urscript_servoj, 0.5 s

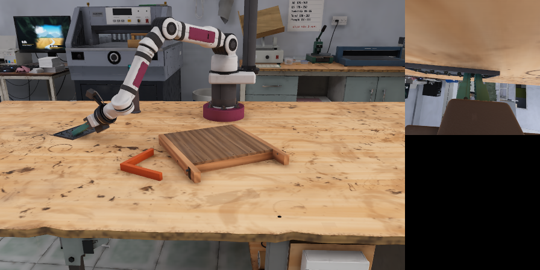R joints 43 72 75 -105 65 -56, 261 -511 16, -36 -79 -50, 91 -41 0, 6. Camera 1349 -32 384, -94 -4 -33, -4 100 -1
servoj([0.7422, 1.2539, 1.3110, -1.8303, 1.1395, -0.9843])
rq_move(235)

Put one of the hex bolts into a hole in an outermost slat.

servoj([0.7166, 0.9949, 1.6019, -1.7314, 1.0089, -0.9601])
rq_move(239)
